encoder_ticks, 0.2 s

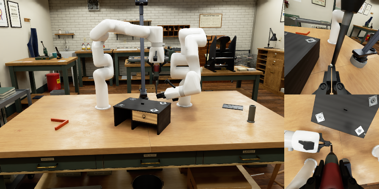R joints 53 -4 11 104 0 80 76, 262 80 335, 1 -1 -100, -21 -98 1, 36. L joints 14 1 -11 154 64 84 -146, 272 104 150, -40 -87 -28, -92 36 17, 2. Camera 1756 -84 585, -96 4 -27, 5 100 -1
2654,2001,2168,3230,2044,2964,2910,36,2205,2056,1929,3795,2777,3007,389,2

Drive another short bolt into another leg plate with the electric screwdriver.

2654,2000,2168,3229,2044,2965,2909,0,2204,2052,1928,3796,2776,3008,392,0
